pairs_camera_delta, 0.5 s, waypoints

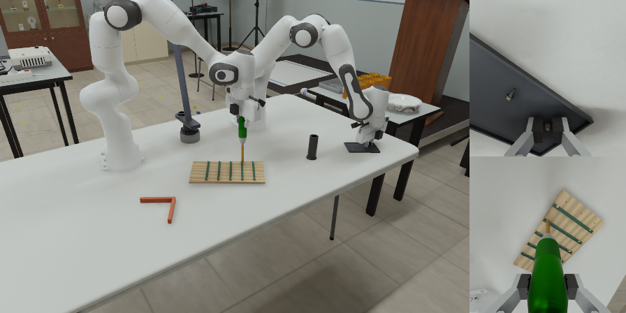R 32 -142 1416, -2 88 48, 55 41 -73, 36. L 653 -62 1674, 0 87 49, 79 -30 54, 10. Camera 786, 0 -87 -49

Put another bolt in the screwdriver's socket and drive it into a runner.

R: position x=+0 y=+0 z=+0 rotation rx=-0.1 ry=+0.0 rz=+0.1 grip=-36 | L: position x=+12 y=+7 z=-13 rotation rx=+0.0 ry=+0.1 rz=+0.0
